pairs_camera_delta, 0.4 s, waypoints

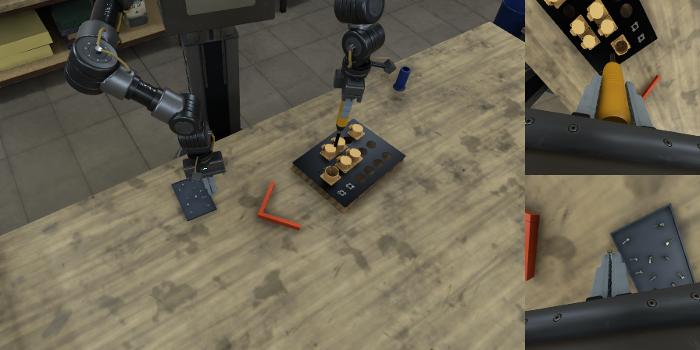R -152 43 1190, 13 72 68, -97 24 -7, 2. L 221 -178 1065, -3 60 80, -12 79 -60, 30. Base. Camera 1047, 3 -60 -80

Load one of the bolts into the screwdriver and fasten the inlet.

R: position x=+65 y=-24 z=+7 rotation rx=-16.6 ry=+1.8 rz=-20.8 grip=-2 | L: position x=+0 y=-1 z=+0 rotation rx=-0.1 ry=+0.1 rz=-0.1 grip=-30 | base forward=+0 left=+0 turn_left=+0.0
